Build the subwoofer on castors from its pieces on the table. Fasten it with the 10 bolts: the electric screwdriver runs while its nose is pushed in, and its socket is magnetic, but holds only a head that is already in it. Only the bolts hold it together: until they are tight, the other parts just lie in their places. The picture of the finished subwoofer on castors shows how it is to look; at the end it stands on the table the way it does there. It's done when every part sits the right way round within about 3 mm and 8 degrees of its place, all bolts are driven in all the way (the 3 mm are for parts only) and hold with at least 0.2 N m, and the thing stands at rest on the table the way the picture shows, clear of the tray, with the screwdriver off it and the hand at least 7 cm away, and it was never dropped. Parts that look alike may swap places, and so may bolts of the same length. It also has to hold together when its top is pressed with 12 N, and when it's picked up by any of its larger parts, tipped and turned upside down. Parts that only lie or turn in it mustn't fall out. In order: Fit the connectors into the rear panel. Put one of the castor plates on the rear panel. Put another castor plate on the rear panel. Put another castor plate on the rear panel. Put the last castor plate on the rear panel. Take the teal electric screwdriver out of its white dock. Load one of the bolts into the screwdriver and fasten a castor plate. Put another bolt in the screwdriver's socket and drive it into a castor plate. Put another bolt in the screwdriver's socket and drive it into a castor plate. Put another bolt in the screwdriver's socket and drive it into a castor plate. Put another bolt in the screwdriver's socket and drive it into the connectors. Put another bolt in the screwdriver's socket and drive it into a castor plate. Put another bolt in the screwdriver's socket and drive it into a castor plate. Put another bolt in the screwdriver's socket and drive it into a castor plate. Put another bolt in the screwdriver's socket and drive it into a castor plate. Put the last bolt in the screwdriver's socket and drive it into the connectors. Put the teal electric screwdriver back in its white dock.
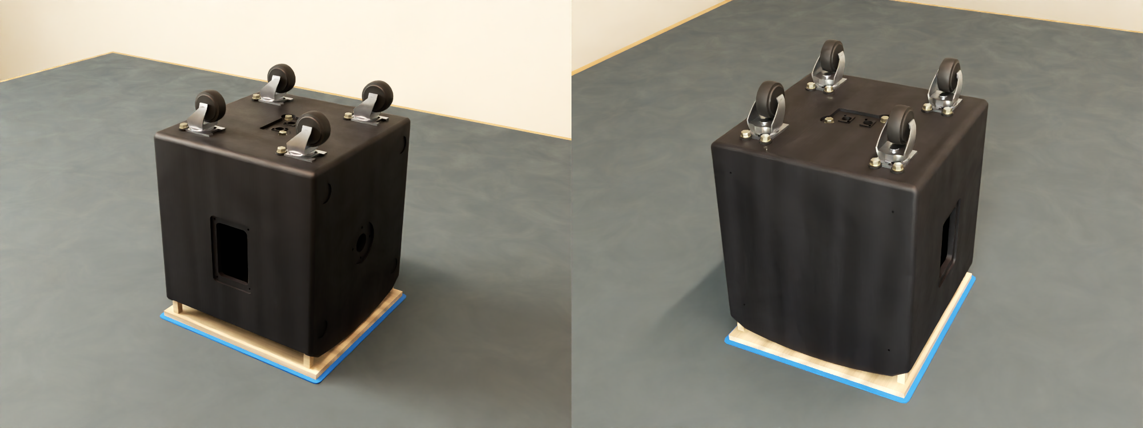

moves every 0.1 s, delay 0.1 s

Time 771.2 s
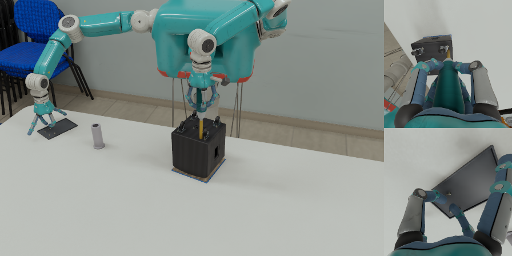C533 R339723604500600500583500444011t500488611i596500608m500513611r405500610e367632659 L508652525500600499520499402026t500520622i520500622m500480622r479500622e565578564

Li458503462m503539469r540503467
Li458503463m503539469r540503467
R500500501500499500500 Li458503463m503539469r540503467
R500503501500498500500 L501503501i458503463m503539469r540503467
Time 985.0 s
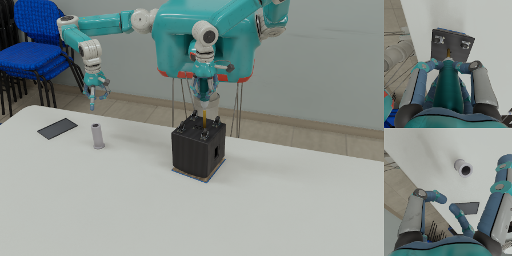C533 R403682589499600500400499500011t500488611i596500608m500512611r406500610e367629651 L511652542500600500545500411026t500520622i520500622m500480622r479500622e570567571

Li458502463m502541466r540502466
Li459502464m502541466r540502466
Li459502464m502541466r540502466
Li459502464m502541466r540502466
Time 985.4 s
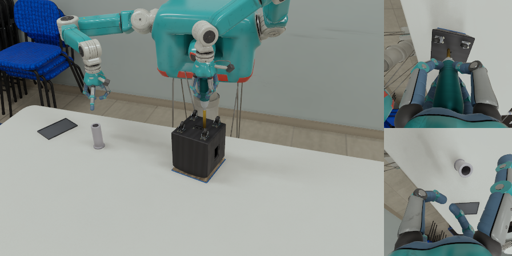C533 R403682589499600500400499500011t500488611i596500608m500512611r406500610e367629651 L511652542500600500545500411026t500520622i520500622m500480622r479500622e570567571

Li458502463m502541466r540502466
Li458502463m502541466r540502466
Li459502464m502541466r540502466
Li459502464m502541466r540502466
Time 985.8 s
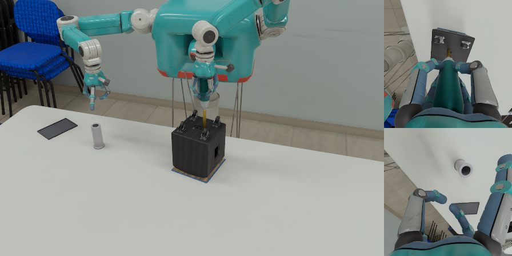C533 R403682589499600500400499500011t500488611i596500608m500512611r406500610e367629651 L511652542500600500545500411026t500520622i520500622m500480622r479500622e570567571

Li459502464m502541466r540502466
Li458502463m502541466r540502466
Li458502463m502541466r540502466
Li459502464m502541466r540502466
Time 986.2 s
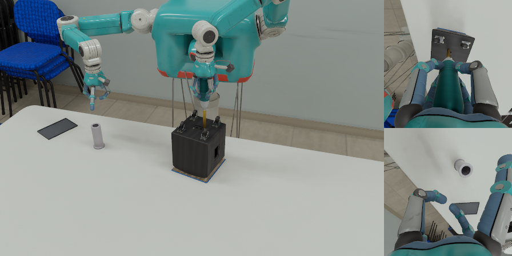C533 R403682589499600500400499500011t500488611i596500608m500512611r406500610e367629651 L511652542500600500545500411026t500520622i520500622m500480622r479500622e570567571

Li459502464m502541466r540502466
Li459502464m502541466r540502466
Li458502463m502541466r540502466
Li458502463m502541466r540502466
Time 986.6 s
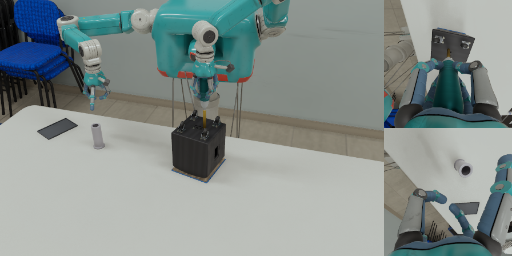C533 R403682589499600500400499500011t500488611i596500608m500512611r406500610e367629651 L511652542500600500545500411026t500520622i520500622m500480622r479500622e570567571

Li459502464m502541466r540502466
Li459502464m502541466r540502466
Li459502464m502541466r540502466
Li458502463m502541466r540502466
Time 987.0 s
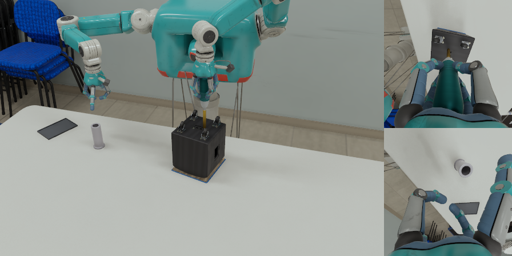C533 R403682589499600500400499500011t500488611i596500608m500512611r406500610e367629651 L511652542500600500545500411026t500520622i520500622m500480622r479500622e570567571

Li458502463m502541466r540502466
Li459502464m502541466r540502466
Li459502464m502541466r540502466
Li459502464m502541466r540502466
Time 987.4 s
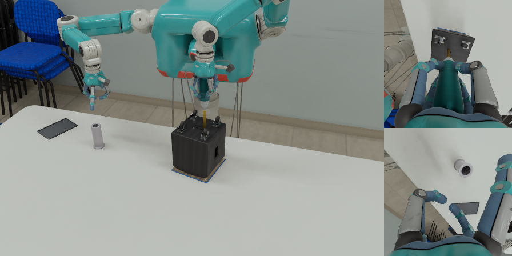C533 R403682589499600500400499500011t500488611i596500608m500512611r406500610e367629651 L511652542500600500545500411026t500520622i520500622m500480622r479500622e570567571

Li458502463m502541466r540502466
Li458502463m502541466r540502466
Li459502464m502541466r540502466
Li459502464m502541466r540502466
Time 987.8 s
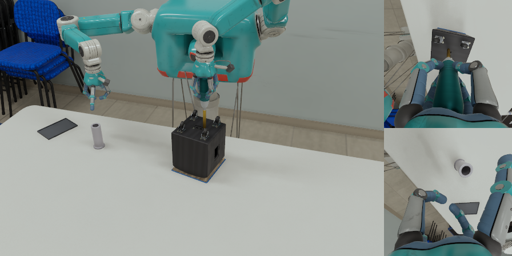C533 R403682589499600500400499500011t500488611i596500608m500512611r406500610e367629651 L511652542500600500545500411026t500520622i520500622m500480622r479500622e570567571

Li459502464m502541466r540502466
Li458502463m502541466r540502466
Li458502463m502541466r540502466
Li459502464m502541466r540502466
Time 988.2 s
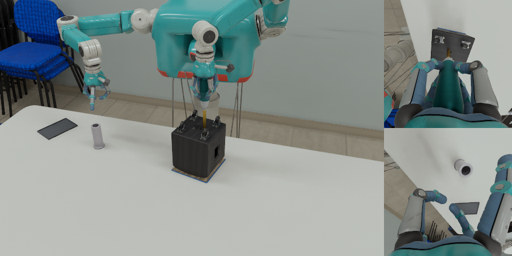C533 R403682589499600500400499500011t500488611i596500608m500512611r406500610e367629651 L511652542500600500545500411026t500520622i520500622m500480622r479500622e570567571

Li459502464m502541466r540502466
Li459502464m502541466r540502466
Li458502463m502541466r540502466
Li458502463m502541466r540502466
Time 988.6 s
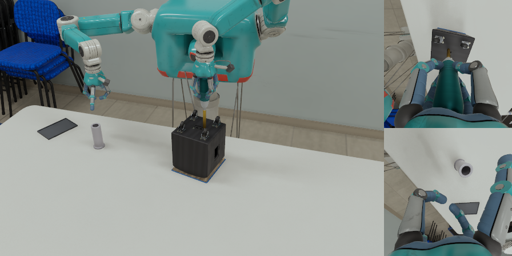C533 R403682589499600500400499500011t500488611i596500608m500512611r406500610e367629651 L511652542500600500545500411026t500520622i520500622m500480622r479500622e570567571

L500499501i459502464m502541466r540502466
L500500501i459502464m502541466r540502466
L500502501i459502464m502541466r540502466
Li459502464m502541466r540502466
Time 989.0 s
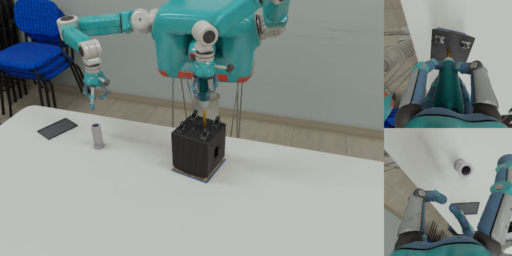C533 R403682589499600500400499500011t500488611i596500608m500512611r406500610e367629651 L510652542500600500545500411026t500520622i520500622m500480622r479500622e570568571

L501502500i459502464m502541466r540502466
Li459502464m502541466r540502466
Li459502464m502541466r540502466
Li459502464m502541466r540502466
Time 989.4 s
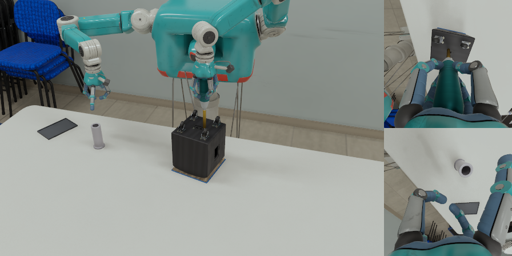C533 R403682589499600500400499500011t500488611i596500608m500512611r406500610e367629651 L511652542500600500545500411026t500520622i520500622m500480622r479500622e570568571

Li459502464m502541466r540502466
Li459502464m502541466r540502466
L500502501i459502464m502541466r540502466
L500503501i459502464m502541466r540502466
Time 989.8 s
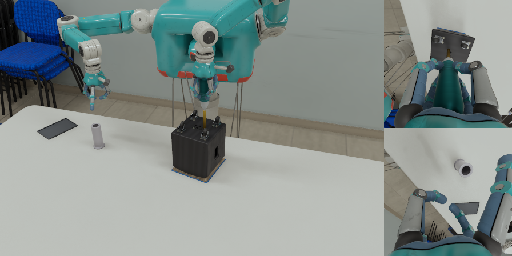C533 R403682589499600500400499500011t500488611i596500608m500512611r406500610e367629651 L511652542500600500545500411026t500520622i520500622m500480622r479500622e570568571

Li459502464m502541466r540502466
Li459502464m502541466r540502466
L501502500i459502464m502541466r540502466
L501503500i459502464m502541466r540502466
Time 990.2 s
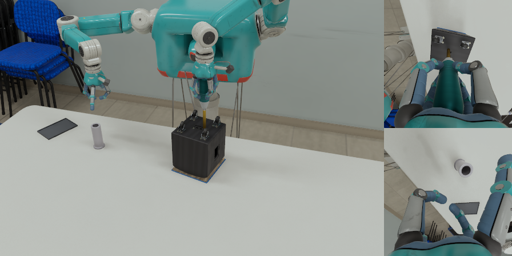C533 R403682589499600500400499500011t500488611i596500608m500512611r406500610e367629651 L510652542500600500545500411026t500520622i520500622m500480622r479500622e570568571

Li459502464m502541466r540502466
Li459502464m502541466r540502466
Li459502464m502541466r540502466
L501503501i459502464m502541466r540502466
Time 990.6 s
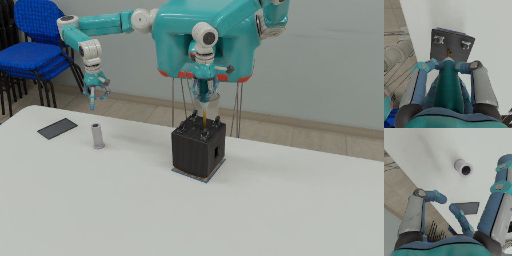C533 R403682589499600500400499500011t500488611i596500608m500512611r406500610e367629651 L511653542500600500545500411026t500520622i520500622m500480622r479500622e570568571

Li459502464m502541466r540502466
Li459502464m502541466r540502466
Li459502464m502541466r540502466
L500503500i459502464m502541466r540502466
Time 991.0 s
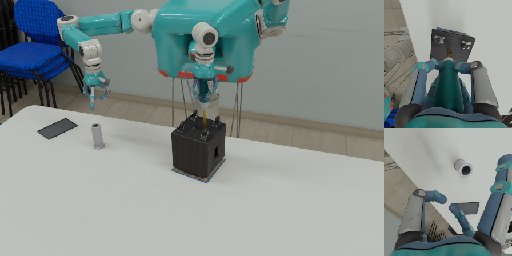C533 R403682589499600500400499500011t500488611i596500608m500512611r406500610e367629651 L511653543500600500545500411026t500520622i520500622m500480622r479500622e570568571

Li459502464m502541466r540502466
Li459502464m502541466r540502466
Li459502464m502541466r540502466
Li459502464m502541466r540502466
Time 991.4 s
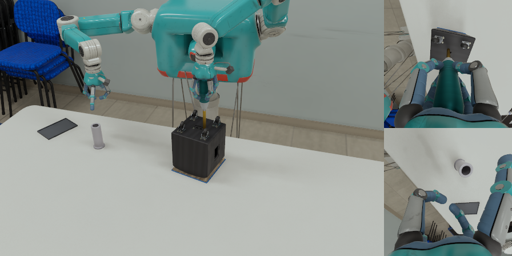C533 R403682589499600500400499500011t500488611i596500608m500512611r406500610e367629651 L510653542500600500545500411026t500520622i520500622m500480622r479500622e569568571

L501503501i459502464m502541466r540502466
Li459502464m502541466r540502466
Li459502464m502541466r540502466
Li459502464m502541466r540502466
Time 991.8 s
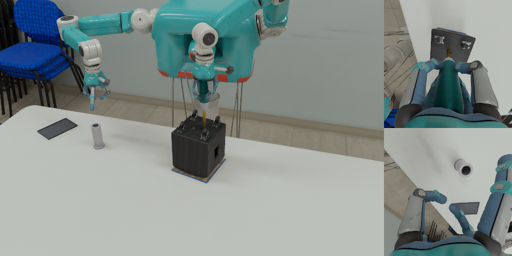C533 R403682589499600500400499500011t500488611i596500608m500512611r406500610e367629651 L510653543500600500545500411026t500520622i520500622m500480622r479500622e569568571

L501503500i459502464m502541466r540502466
Lt501471480i459502464m502541465r540502466
Li459502464m502541466r540502466
R500499500 Li459502464m502541466r540502466
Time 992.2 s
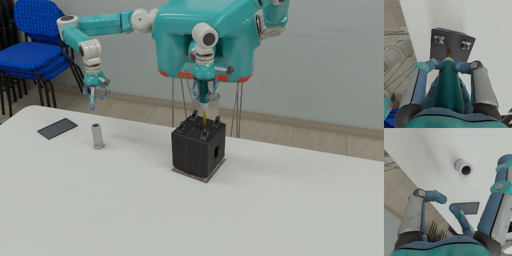C533 R403682589499600500400499500011t500488611i596500608m500512611r406500610e367629651 L510653542500600500546500411026t500520622i520500622m500480622r479500622e570568571

Lt501470480i459502464m502541466r540502466
Li459502464m502541466r540502466
Li459502464m502541466r540502466
Lt501471480i459502464m502541466r540502466
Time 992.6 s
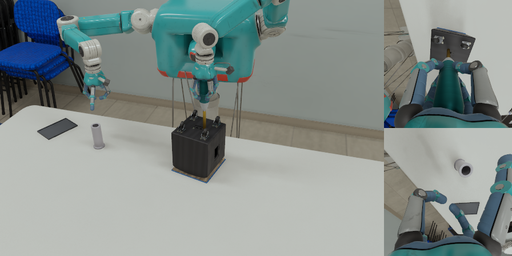C533 R403682589499600500400499500011t500488611i596500608m500512611r406500610e367629651 L510653542500600500545500411026t500520622i520500622m500480622r479500622e570568571

Li459502464m502541466r540502466
Li459502464m502541466r540502466
Lt501470480i459502464m502541466r540502466
Li459502464m502541466r540502466
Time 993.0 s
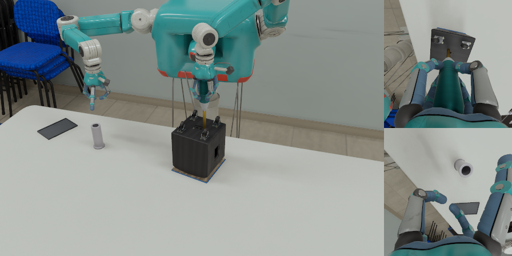C533 R403682589499600500400499500011t500488611i596500608m500512611r406500610e367629651 L510653542500600500545500411026t500520622i520500622m500480622r479500622e570568571

Li459502464m502541466r540502466
Lt501471480i459502464m502541465r540502466
Li459502464m502541465r540502466
Li459502464m502541466r540502466
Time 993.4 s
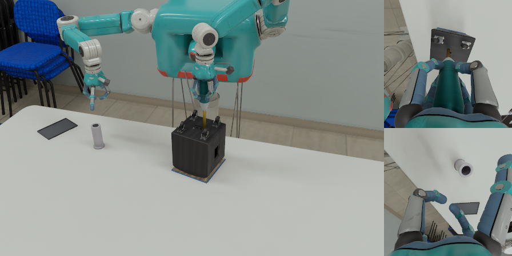C533 R403682589499600500400499500011t500488611i596500608m500512611r406500610e367629651 L510653542500600500545500411026t500520622i520500622m500480622r479500622e570568571

Lt501470480i459502464m502541466r540502466
Li459502464m502541466r540502466
Li459502464m502541466r540502466
Lt501471480i459502464m502541465r540502466
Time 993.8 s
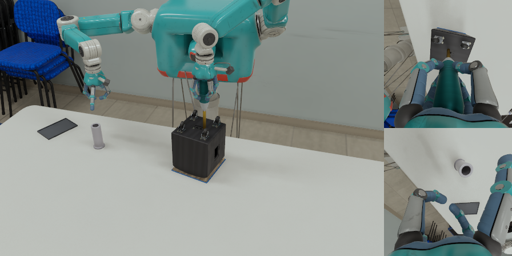C533 R403682589499600500400499500011t500488611i596500608m500512611r406500610e367629651 L510653542500600500545500411026t500520622i520500622m500480622r479500622e570568571

Li459502464m502541465r540502466
Li459502464m502541466r540502466
Lt501470480i459502464m502541466r540502466
Li459502464m502541466r540502466
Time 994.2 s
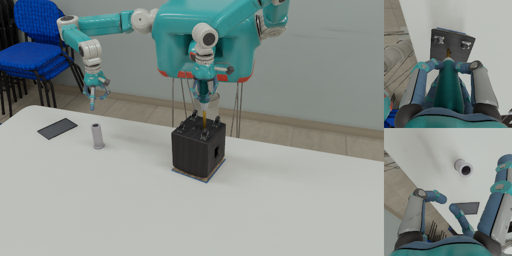C533 R403682589499600500400499500011t500488611i596500608m500512611r406500610e367629651 L510653542500600500545500411026t500520622i520500622m500480622r479500622e570568571

Li459502464m502541466r540502466
Lt501471480i459502464m502541465r540502466
Li459502464m502541465r540502466
Li459502464m502541466r540502466
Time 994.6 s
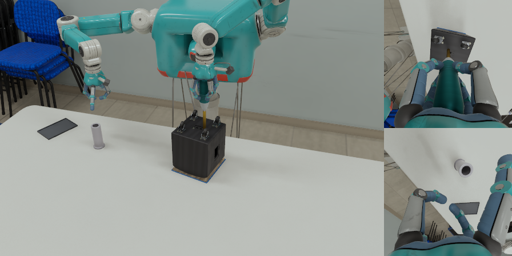C533 R403682589499600500400499500011t500488611i596500608m500512611r406500610e367629651 L510653542500600500545500411026t500520622i520500622m500480622r479500622e570568571

Lt501470480i459502464m502541466r540502466
Li459502464m502541466r540502466
Li459502464m502541466r540502466
Lt501471480i459502464m502541465r540502466
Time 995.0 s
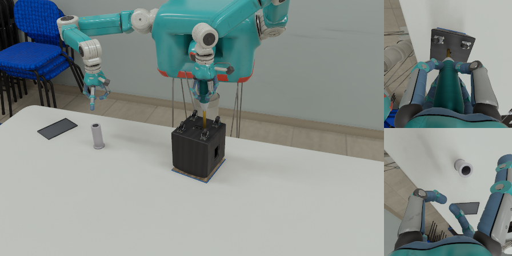C533 R403682589499600500400499500011t500488611i596500608m500512611r406500610e367629651 L510653542500600500545500411026t500520622i520500622m500480622r479500622e570568571

Li459502464m502541465r540502466
Li459502464m502541466r540502466
Lt501470480i459502464m502541466r540502466
Li459502464m502541466r540502466
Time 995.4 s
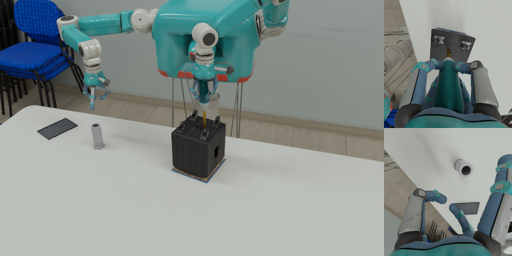C533 R403682589499600500400499500011t500488611i596500608m500512611r406500610e367629651 L510653542500600500545500411026t500520622i520500622m500480622r479500622e570568571

Li459502464m502541466r540502466
Lt501471480i459502464m502541465r540502466
Li459502464m502541465r540502466
Li459502464m502541466r540502466
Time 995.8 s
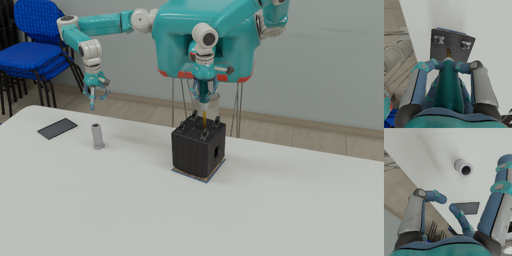C533 R403682589499600500400499500011t500488611i596500608m500512611r406500610e367629651 L510653542500600500545500411026t500520622i520500622m500480622r479500622e570568571

Lt501470480i459502464m502541466r540502466
Li459502464m502541466r540502466
Li459502464m502541466r540502466
Lt501471480i459502464m502541465r540502466
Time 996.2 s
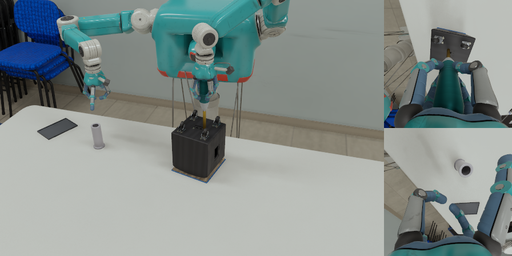C533 R403682589499600500400499500011t500488611i596500608m500512611r406500610e367629651 L510653542500600500545500411026t500520622i520500622m500480622r479500622e570568571

Li459502464m502541465r540502466
Li459502464m502541466r540502466
Lt501470480i459502464m502541466r540502466
Li459502464m502541466r540502466
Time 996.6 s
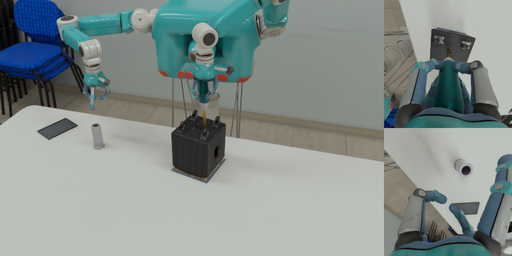C533 R403682589499600500400499500011t500488611i596500608m500512611r406500610e367629651 L510653542500600500545500411026t500520622i520500622m500480622r479500622e570568571

Li459502464m502541466r540502466
Li459502464m502541465r540502466
Li459502464m502541465r540502466
Lt501471480i459502464m502541465r540502466
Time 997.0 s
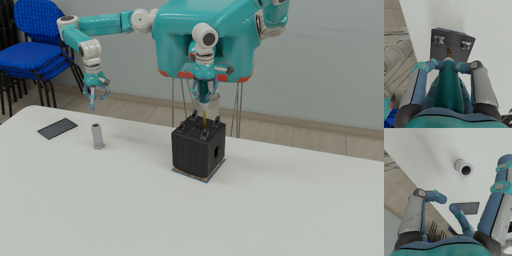C533 R403682589499600500400499500011t500488611i596500608m500512611r406500610e367629651 L510653542500600500545500411026t500520622i520500622m500480622r479500622e570568571

Li459502464m502541465r540502466
Li459502464m502541466r540502466
Lt501470480i459502464m502541466r540502466
Li459502464m502541465r540502466
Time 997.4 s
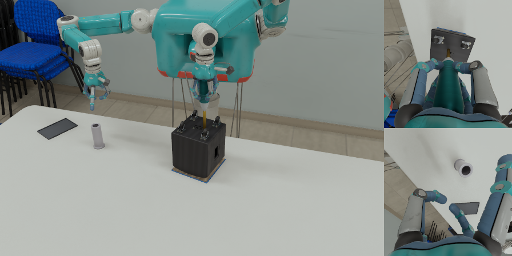C533 R403682589499600500400499500011t500488611i596500608m500512611r406500610e367629651 L510653542500600500545500411026t500520622i520500622m500480622r479500622e570568571

Li459502464m502541466r540502466
R501497500 L501501501t501471480i459502464m502541465r540502466
R503495498 L501497501i459502464m502541465r540502466
R506491495 L501489501i459502464m502541465r540502466
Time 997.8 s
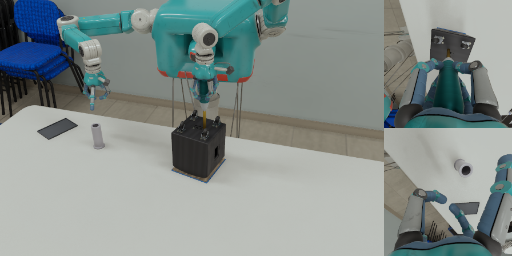C533 R404682589499600500400499500011t500488611i596500608m500512611r406500610e367629651 L511653543500600500545500411026t500520622i520500622m500480622r479500622e570568571

R509486491 L502479500t501470480i459502464m502541466r540502466
R512481488 L506470500i458502463m502541465r540502466
R515476487 L516468501i458502463m502541465r540502466
R517473485 L526472500i459502464m502541466r541502466
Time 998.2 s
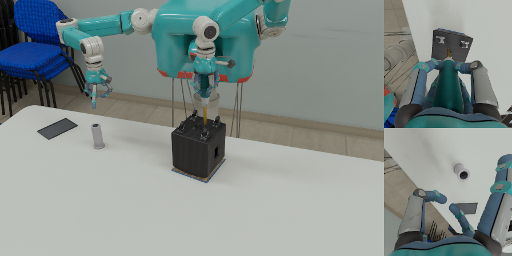C533 R408676585499600500400499500011t500488611i596500608m500512611r406500610e368631643 L513645542500600500545500411026t500520622i520500622m500480622r479500622e575564573

R519473483e506490470 L536478499i459502464m502541465r541502466
R519473482e507480471 L543481499i459502464m502541466r540502466
R519472481e508477472 L546481500i458502463m502541465r540502466e543494510
R518474482e509478474 L546481500i458502463m502541465r540502466
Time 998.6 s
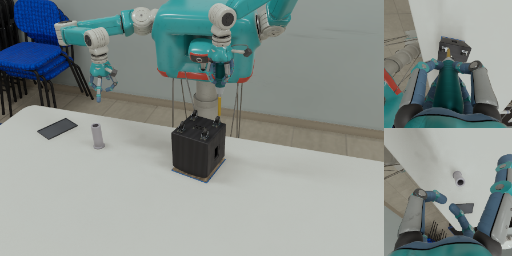C533 R416664577499600500400499500011t500488611i596500608m500512611r406500610e372624630 L529636542500600500545500411026t500520622i520500622m500480622r479500622e591560578

R515478486e508482479 L548488499i459502464m502541466r541502466e541503512
R511480489 L547490498500500500500i459502464m502541465r541502466
R508487495e505493490 L550496500i459502463m502541465r540502466
R505489496 L548494500i458502463m502541465r540502466e542512511
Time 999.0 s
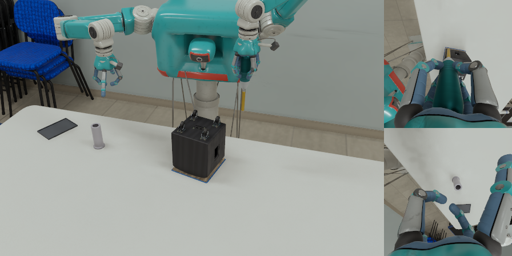C533 R422656571499600500400499500011t500488611i596500608m500512611r406500610e375618622 L550632541500600500545500411026t500520622i520500622m500480622r479500622e609562583

L544496500i458502464m502541466r540502466
L537497499i459502464m502541466r541502466
L526496500i459502464m502541466r540502466
L516497501i458502463m502541465r540502466
